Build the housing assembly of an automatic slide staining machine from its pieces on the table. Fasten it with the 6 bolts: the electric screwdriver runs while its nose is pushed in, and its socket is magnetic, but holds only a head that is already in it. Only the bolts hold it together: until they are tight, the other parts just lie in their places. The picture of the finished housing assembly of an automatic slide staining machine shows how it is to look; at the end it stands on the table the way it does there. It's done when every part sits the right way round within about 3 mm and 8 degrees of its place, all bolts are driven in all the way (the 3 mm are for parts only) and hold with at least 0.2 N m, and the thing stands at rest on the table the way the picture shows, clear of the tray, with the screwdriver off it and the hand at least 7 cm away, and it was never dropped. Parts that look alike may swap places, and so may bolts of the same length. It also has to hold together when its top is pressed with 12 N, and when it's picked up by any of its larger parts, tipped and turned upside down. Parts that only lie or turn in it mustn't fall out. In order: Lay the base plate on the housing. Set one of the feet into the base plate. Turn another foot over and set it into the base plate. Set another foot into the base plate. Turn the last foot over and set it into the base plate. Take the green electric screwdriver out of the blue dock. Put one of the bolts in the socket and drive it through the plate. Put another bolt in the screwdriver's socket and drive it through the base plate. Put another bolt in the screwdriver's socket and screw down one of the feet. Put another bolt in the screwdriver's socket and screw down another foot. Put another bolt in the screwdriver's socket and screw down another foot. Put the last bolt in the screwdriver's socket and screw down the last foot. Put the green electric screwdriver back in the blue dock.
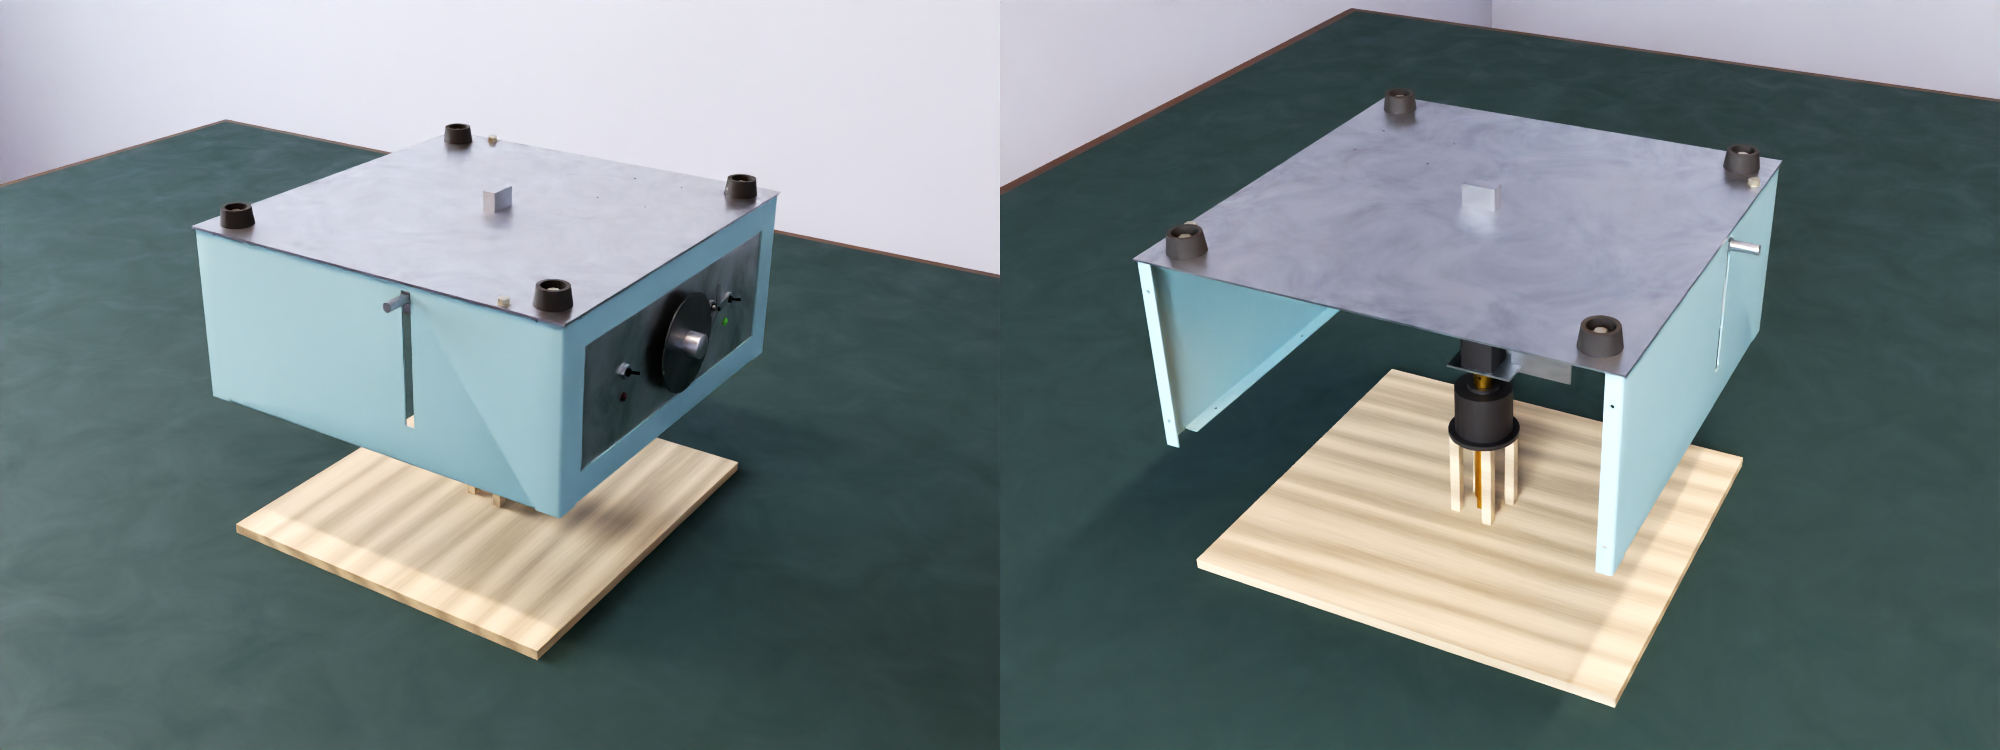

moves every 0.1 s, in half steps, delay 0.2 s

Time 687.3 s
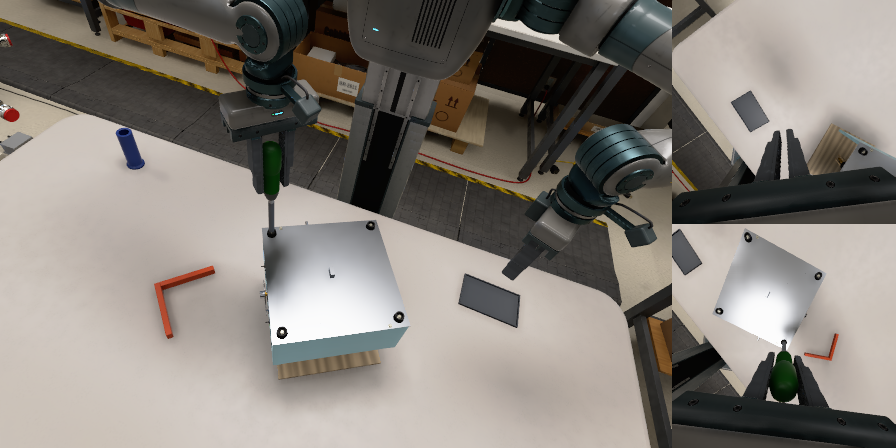C551 R488618363500600501412500452035e417553409 L599636338500600500431500428011e681561358

hold
R499496503
hold
hold
hold
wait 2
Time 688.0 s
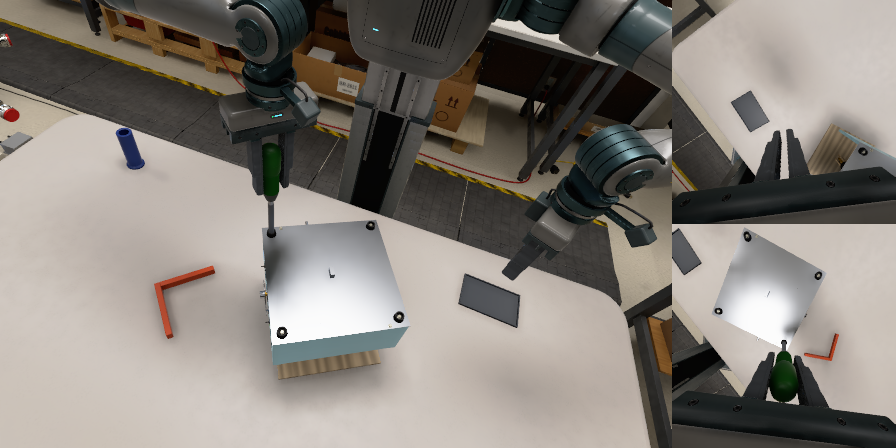C551 R488619363500600501412500452035e417553409 L599636338500600500431500428011e681561358

hold
R499498503
R499502503
R500508504
R500512504
R499514503
R499510503
hold
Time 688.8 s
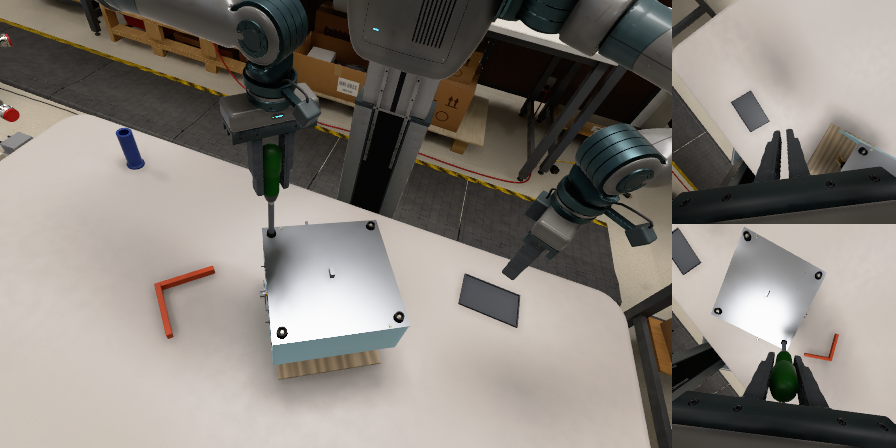C551 R488620363500600501412500452035e417553409 L599636338500600500431500428011e681561358

hold
hold
R499508503
R499510503
hold
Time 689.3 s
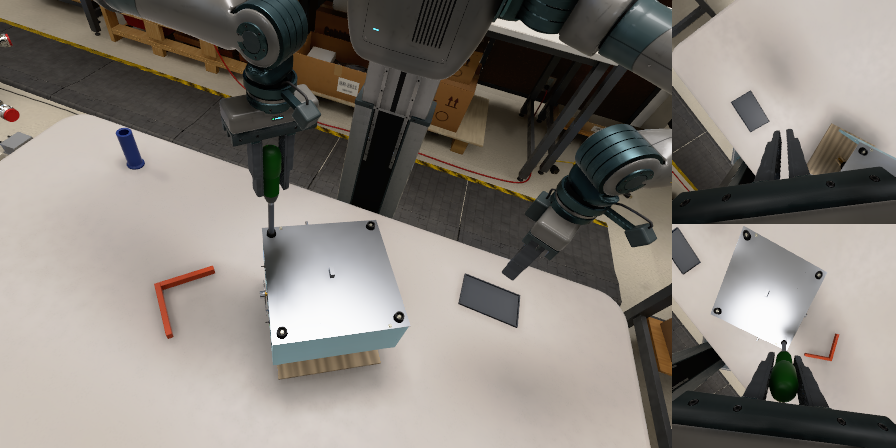C551 R488620363500600501412500452035e417554409 L599636338500600500431500428011e681561358

hold
hold
hold
R499510503
hold
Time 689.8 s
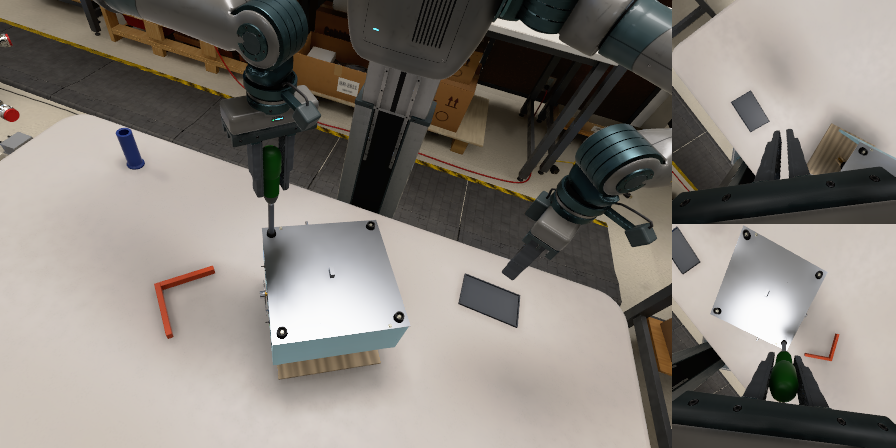C551 R488620363500600501412500452035e417554409 L599636338500600500431500428011e681561358

hold
hold
hold
hold
hold
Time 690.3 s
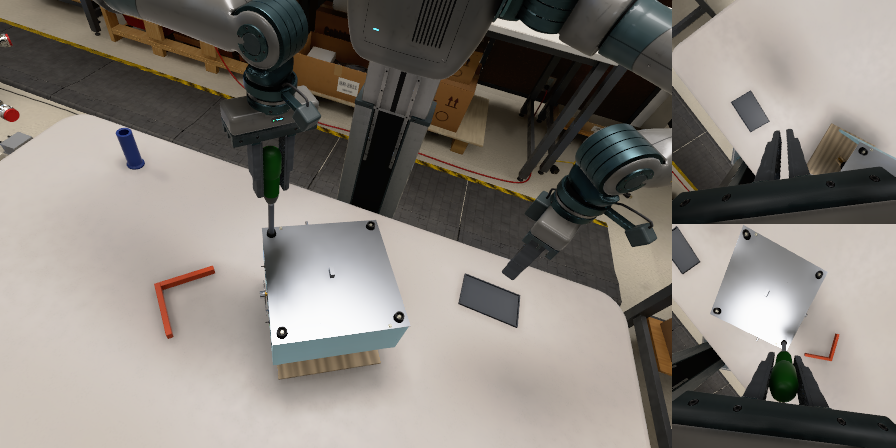C551 R488621363500600501412500452035e417554409 L599636338500600500431500428011e681561358

R500510504
hold
hold
hold
hold
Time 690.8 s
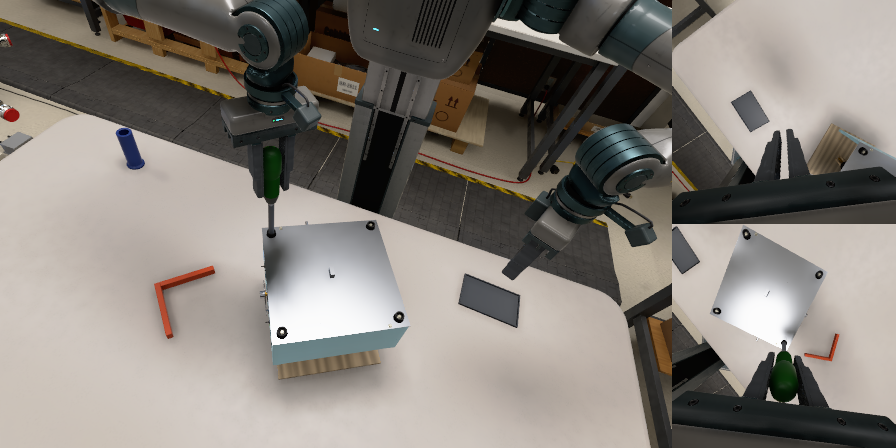C551 R488621363499600501412500452035e417554409 L599636338500600500431500428011e681561358

hold
hold
R499510503
hold
hold
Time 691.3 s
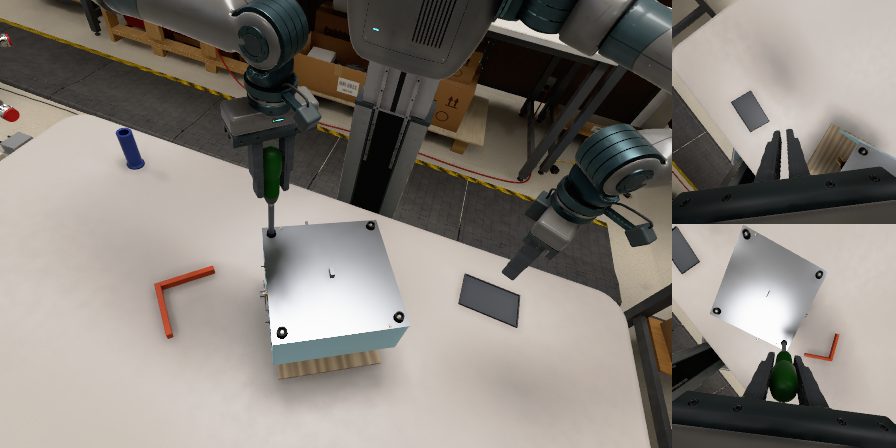C551 R488621363499600501412500452035e417554409 L599636338500600500431500428011e681561358

hold
hold
hold
hold
hold
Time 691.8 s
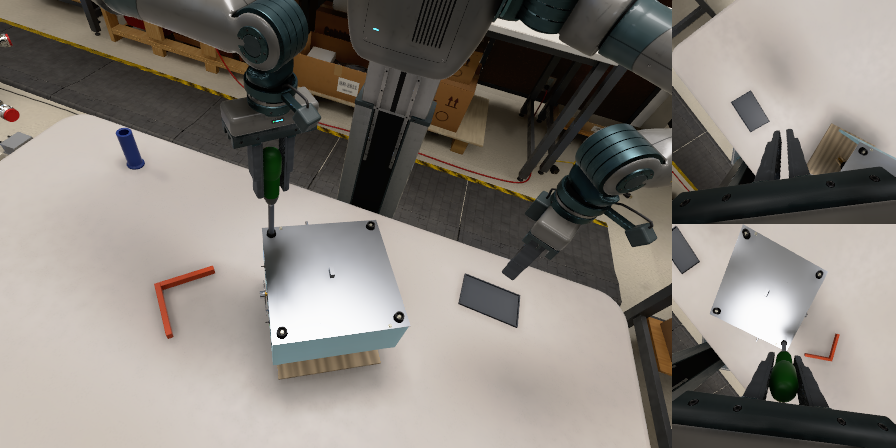C551 R488621363499600501412500452035e417554409 L599636338500600500431500428011e681561358

hold
R499510503
hold
hold
hold
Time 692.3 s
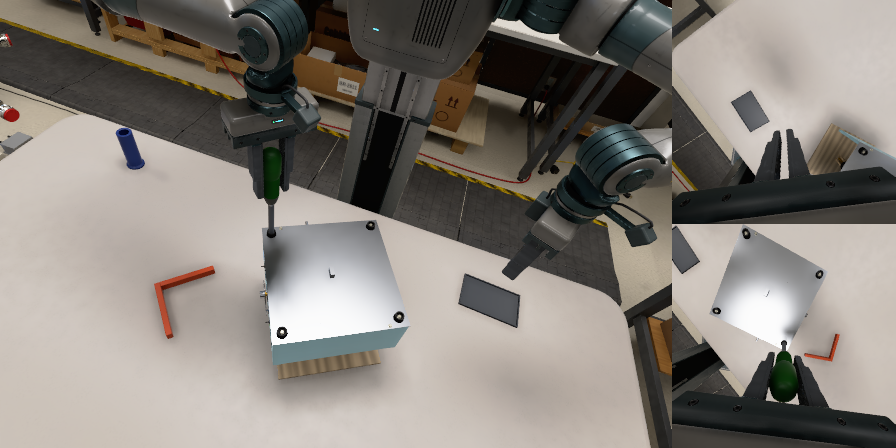C551 R488621363500600501412500452035e417554409 L599636338500600500431500428011e681561358

hold
hold
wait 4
Re512626502
hold
R497510503
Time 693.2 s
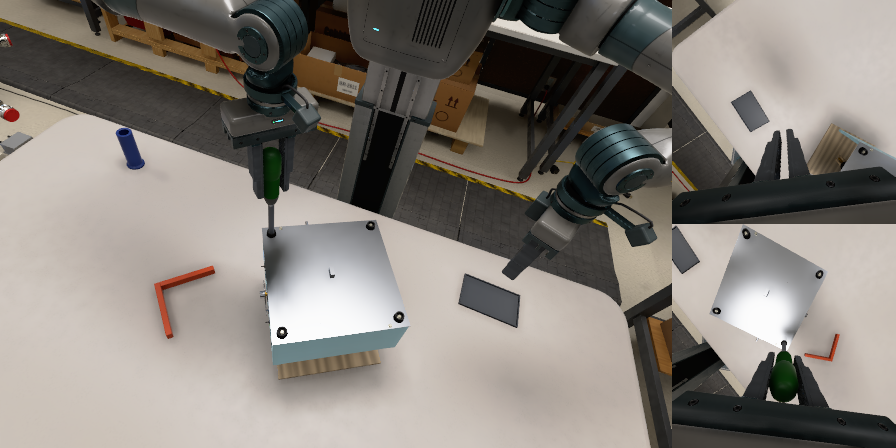C551 R488621363500600501412500452035e417555409 L599636338500600500431500428011e681561358

hold
hold
hold
hold
hold
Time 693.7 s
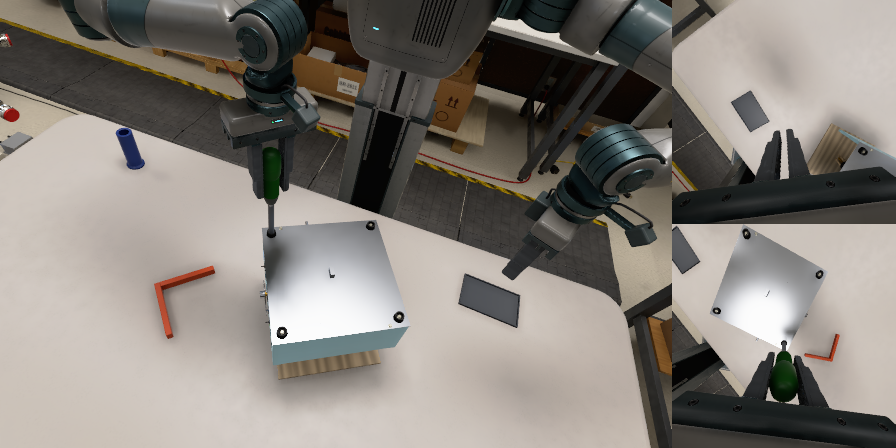C551 R488621363500600501412500452035e419569409 L599636338500600500431500428011e681561358

hold
hold
hold
hold
hold
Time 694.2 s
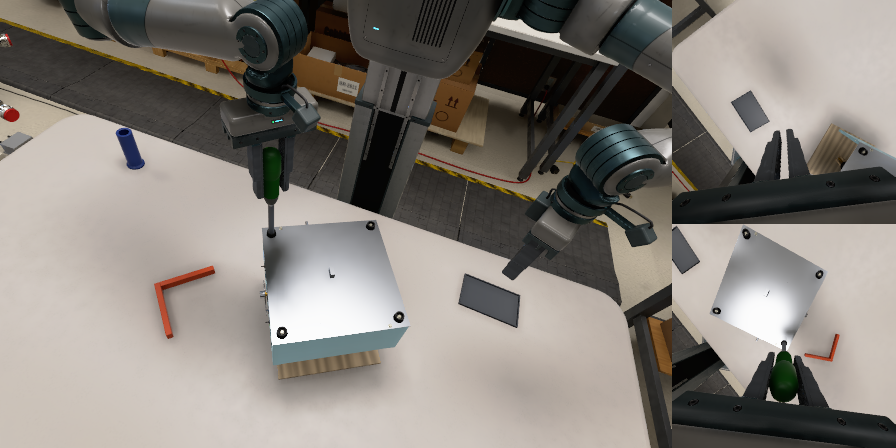C551 R488621363500600501412500452035e419569409 L599636338500600500431500428011e681561358

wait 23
R499502503e498496501
R500488504e496472500
R500470504e495454498
R499456503
R492444508
R482438518e482446514
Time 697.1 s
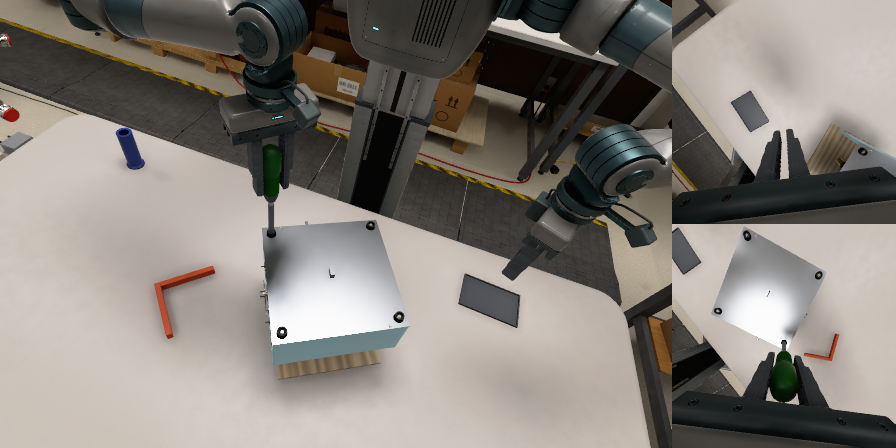C551 R488619363500600501412500452035e418566409 L599636338500600500431500428011e681561358

R461446538e464440539 Le497504497
R436462561
R415476576
R401496586
R398504588e431502622
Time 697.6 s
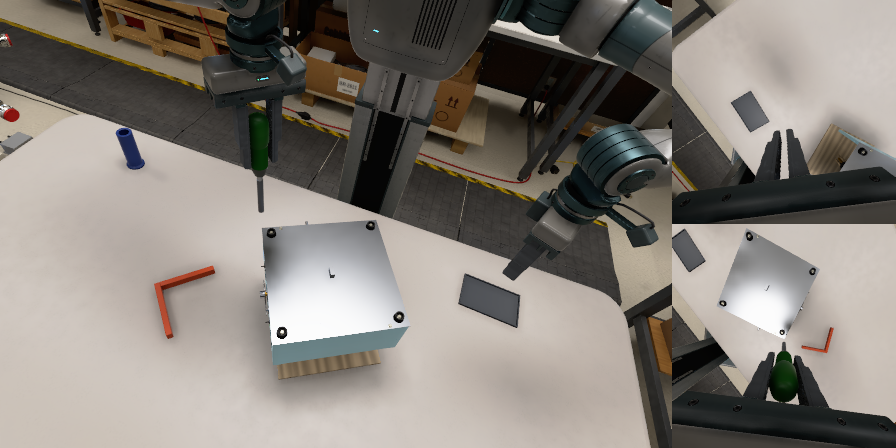C551 R481609369500600500412500452035e413555414 L599635338500600500431500428011e681561358

R396508588 Le497502497
R397510590e442504637
R397512592
R399508591
R400508593
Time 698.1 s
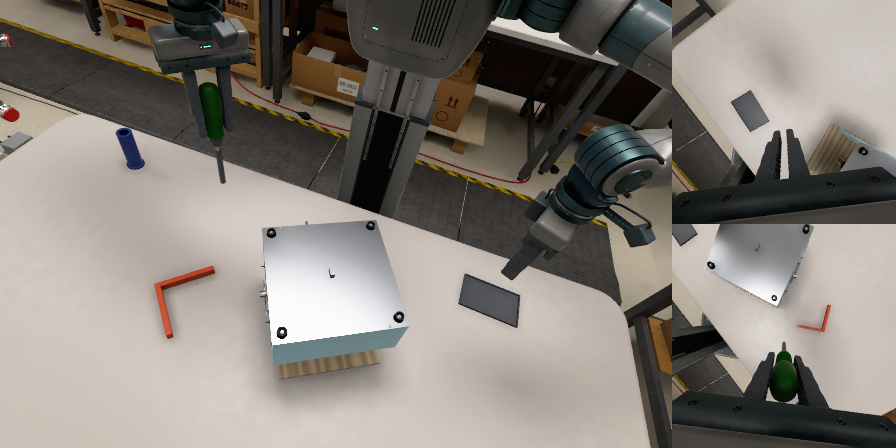C551 R459610388500600501412501452035e398555441 L599636338500600500431500428011e681561358

R400508593
R399506591
R399506590
R399508590
R398510588
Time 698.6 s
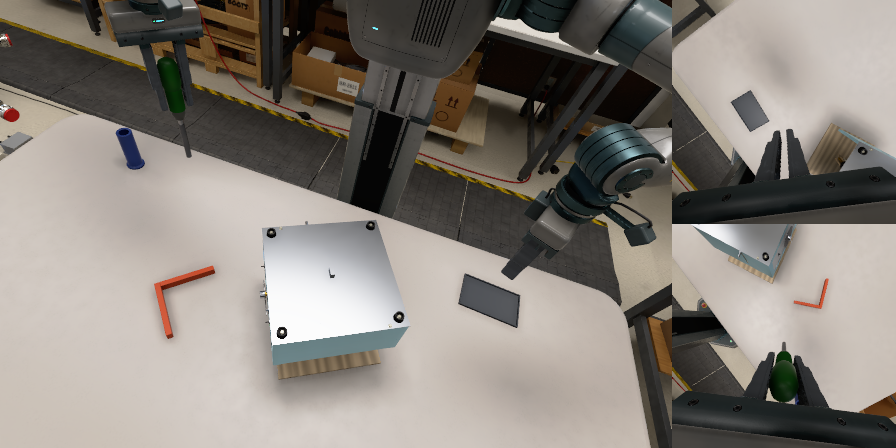C551 R438612407501600501412501452035e391556474 L598635338500600500431500428011e681561358

R396510588
R396510588
R397510590
R400510587
R400508587e536488598
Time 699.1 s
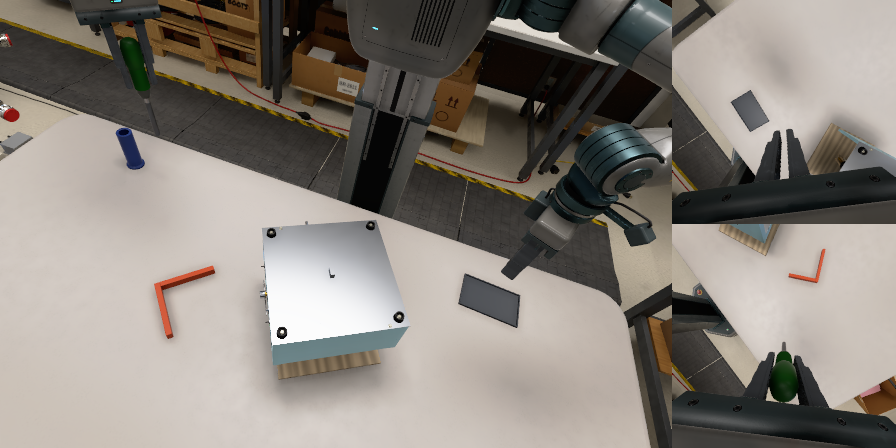C551 R415615425501600501412501452035e394553505 L598635338500600500431500428011e681561358

R401510586
R401514591
R405522589e535490570
R410534585
R424544568
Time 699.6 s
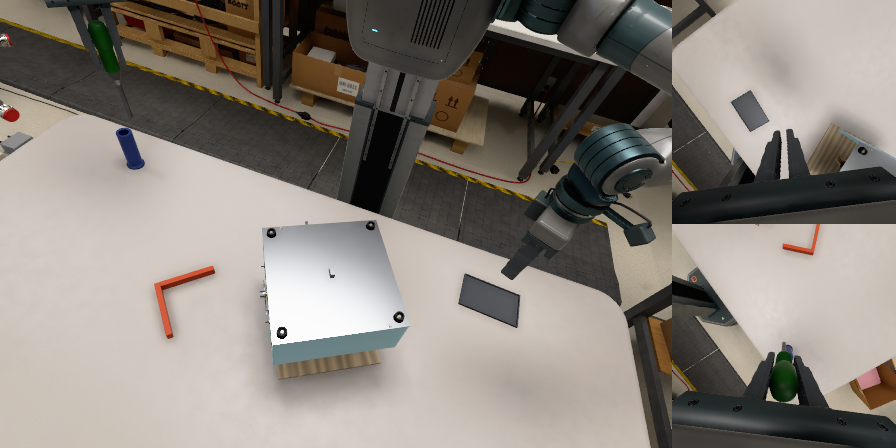C551 R394619443501600501412501452035e402550526 L598635338500600500431500428011e681562358

R449552545
R475546523
R493528509500500500500
hold
hold
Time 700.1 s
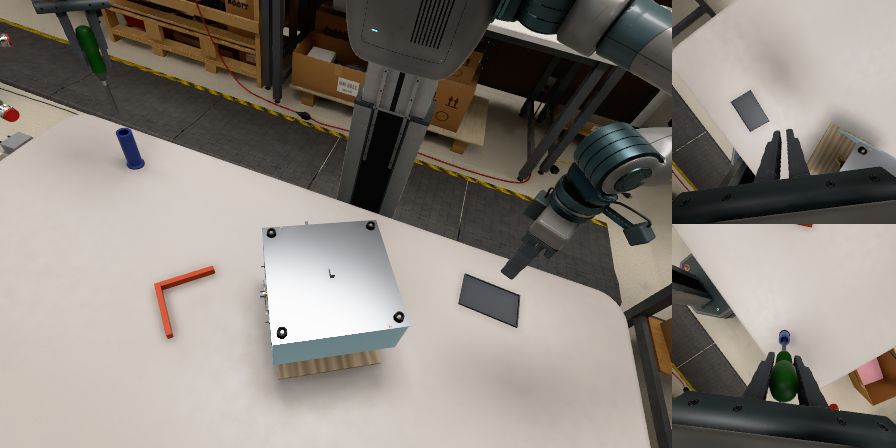C551 R381629454501600501412501452035e406548535 L598635338500600500431500428011e681562358

hold
hold
hold
hold
hold
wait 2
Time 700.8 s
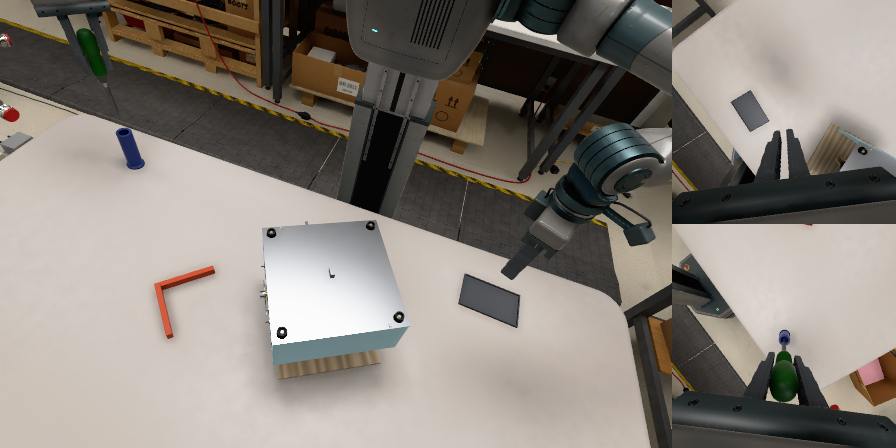C551 R381630455501600500412501452035e406548535 L598635338500600500431500428011e681562358

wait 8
R503510501
R503528501
R503554501
R502574499
R503586501e487512479
R501590502
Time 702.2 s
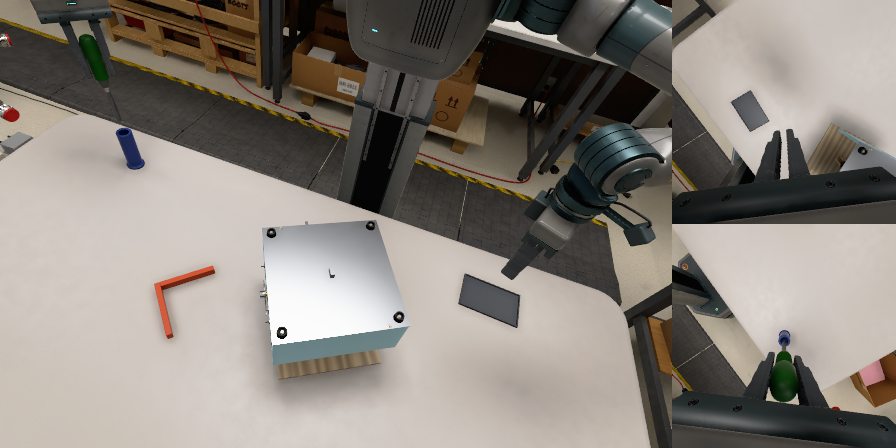C551 R381634455501600500412501452035e406548534 L598635338500600500431500428011e681562358

R501590502
R501592502
R501586502
R501576502
R500558500
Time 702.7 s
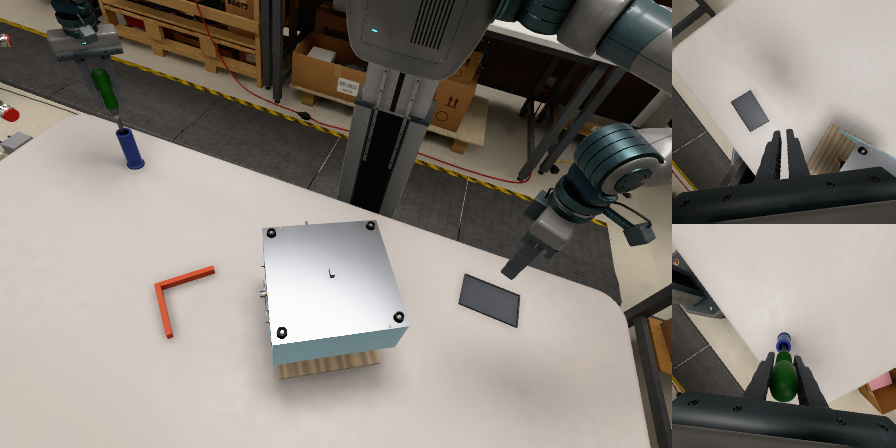C551 R381654454502600501412502453035e403551528 L598635338500600500431500428011e681562358

R503542501
R503522501
R503508501
hold
hold
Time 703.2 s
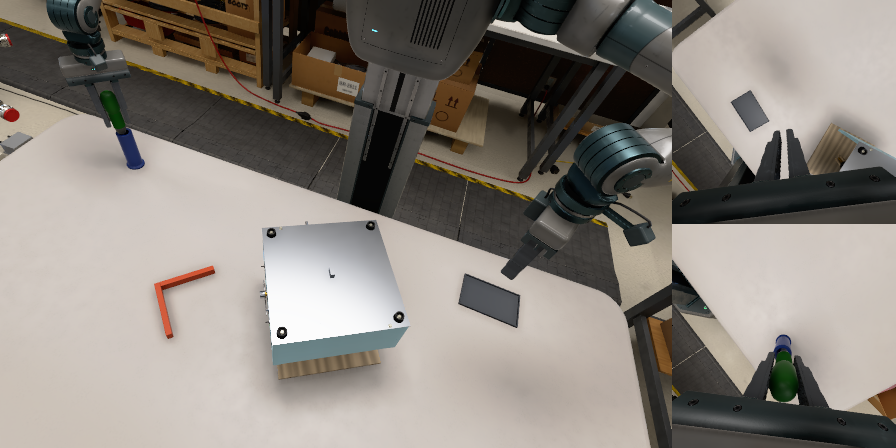C551 R380666454501600501412501453035e400553523 L598635338500600500431500428011e681562358

hold
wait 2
R503506501
R503510501
R505512502
R501498502500500500500
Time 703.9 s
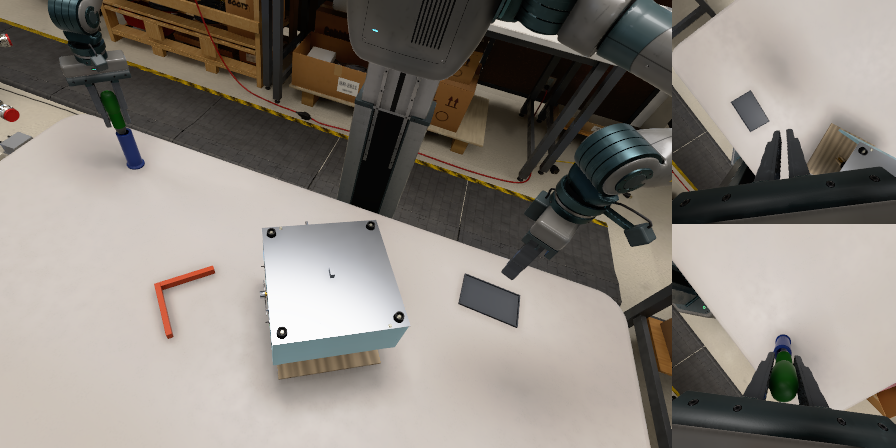C551 R380666454501600501412501453035e400553523 L599636338500600500431500428011e681562358

R503498501
hold
hold
hold
hold
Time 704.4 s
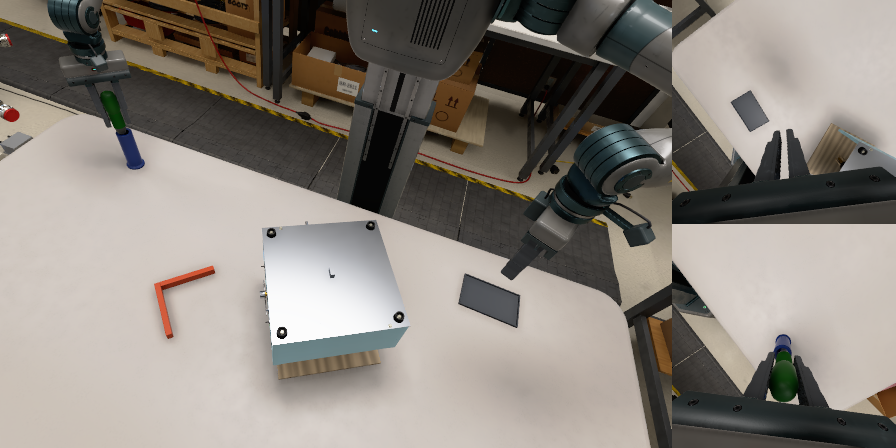C551 R380666454501600501412501453035e400553523 L598636338500600500431500428011e681562358

hold
R505498502
R505500502
R505502502
R505504502499500498500
R505508502
hold
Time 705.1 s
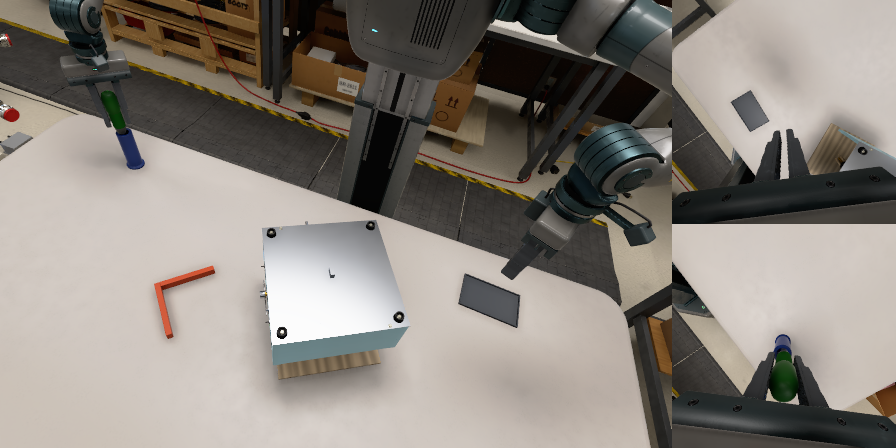C551 R380666454500600500412500453035e400553523 L598635338500600500431500428011e681562358

R503496501500500500500
hold
hold
R501496502499500498500
hold
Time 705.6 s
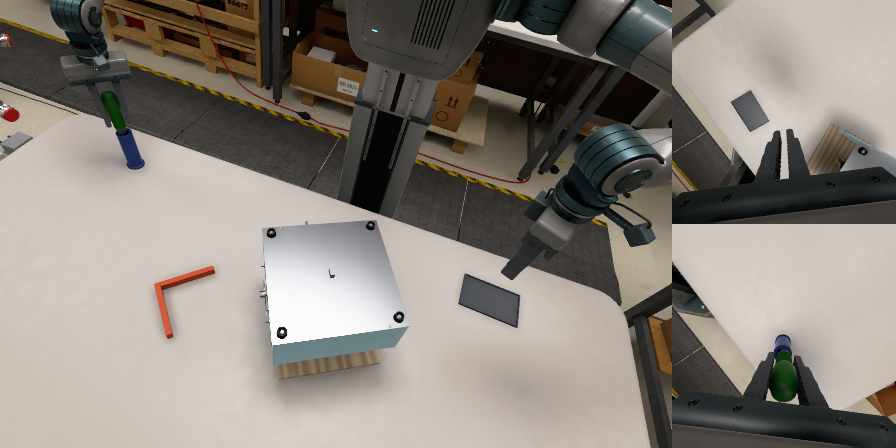C551 R381666454500600500412500453035e400553523 L598636338500600500431500428011e681562358

hold
R503498501500500500521
R503498503
hold
R503488503
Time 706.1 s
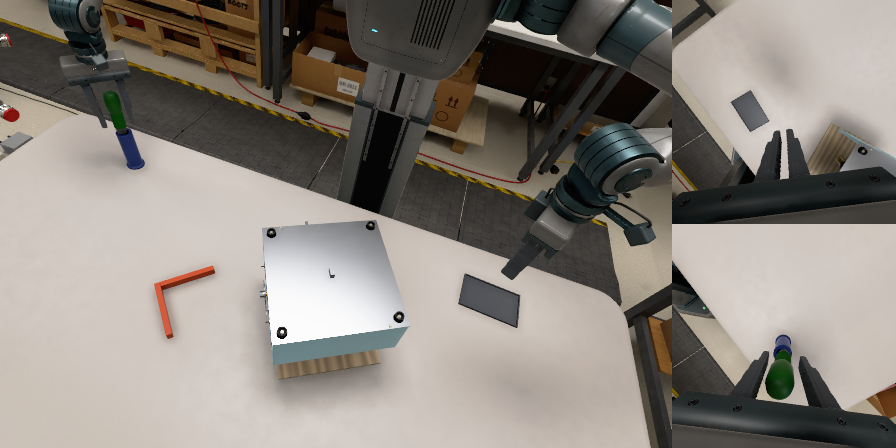C551 R381666454501600500412501453056e400552523 L598635338500600500431500428011e681562358

R503470501
R503442501
R502414499
R503394501
R504384498
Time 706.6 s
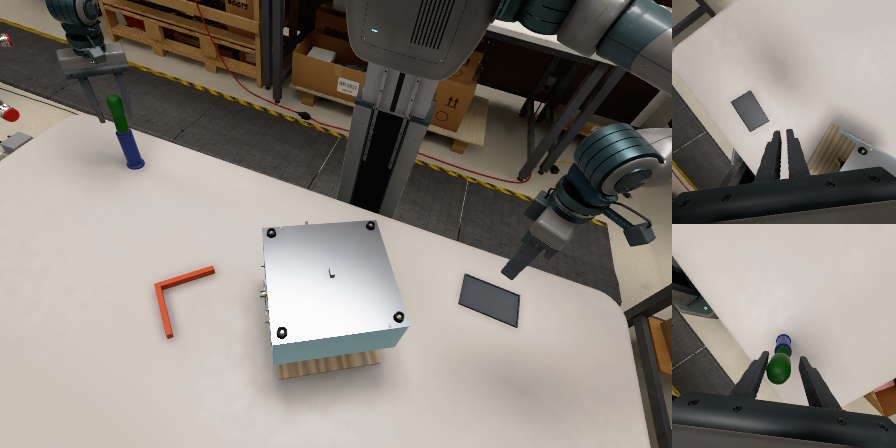C551 R381661454501600500412501453056e401551525 L598635338500600500431500428011e681562358

R504382500e517490530
R504384500
R503400503
R502422504
R502452504
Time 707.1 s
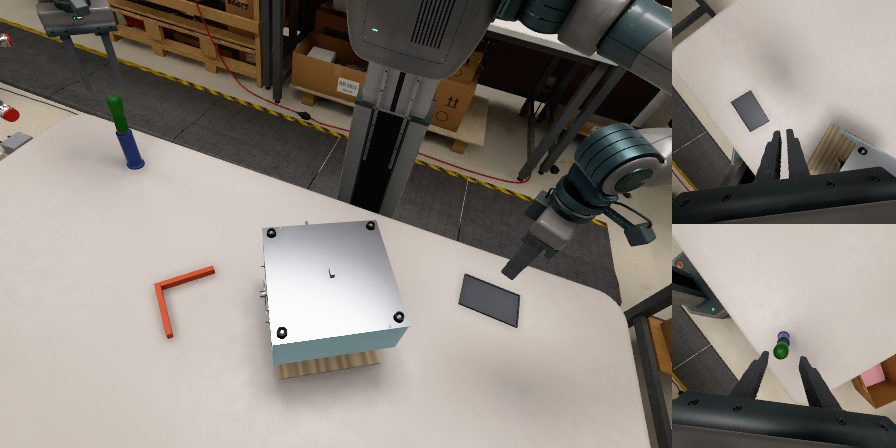C551 R381637454501600500412500453056e405548533 L598635338500600500431500428011e681562358

R503474501
hold
hold
hold
hold
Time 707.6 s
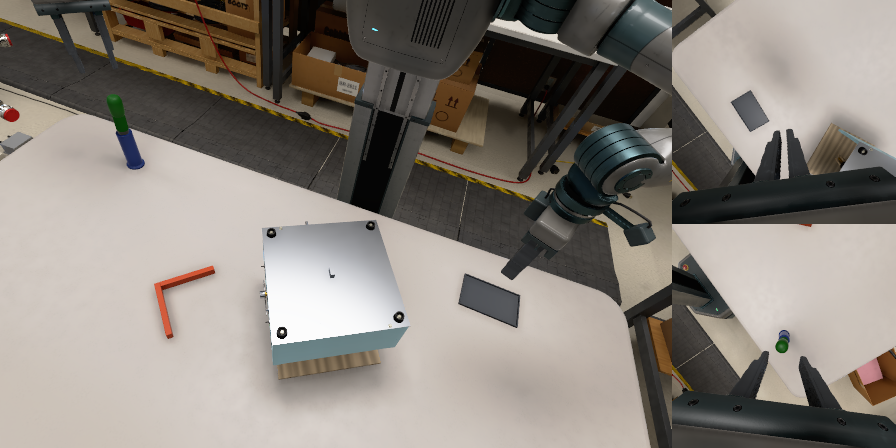C551 R381629454501600500412501453056e407547535 L598636338500600500431500428011e681562358

hold
hold
hold
hold
hold
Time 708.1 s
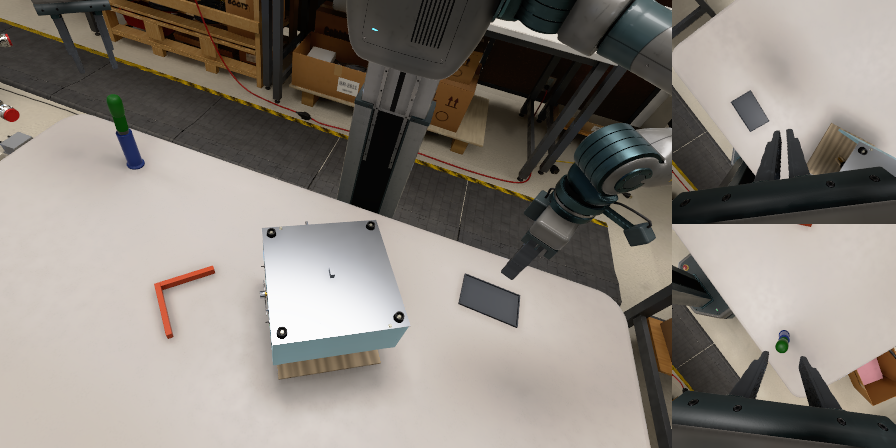C551 R381629454501600500412501453056e406547535 L598635338500600500431500428011e681562358

hold
hold
hold
hold
hold
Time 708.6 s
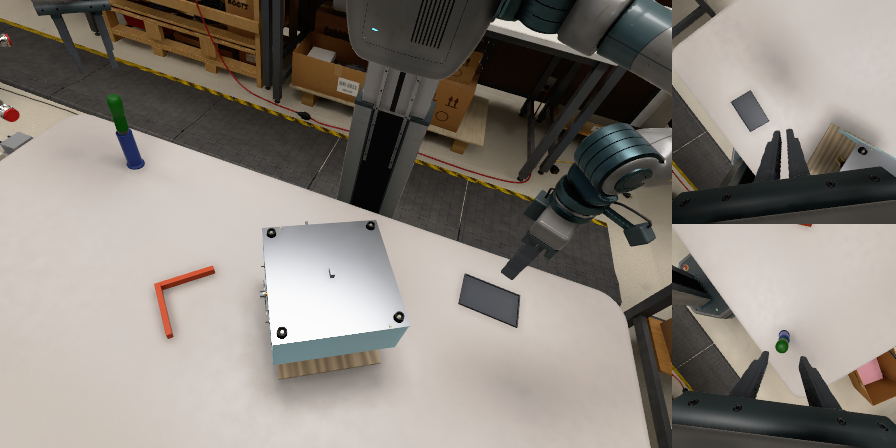C551 R381629454501600500412501453056e406547535 L598635338500600500431500428011e681562358

done
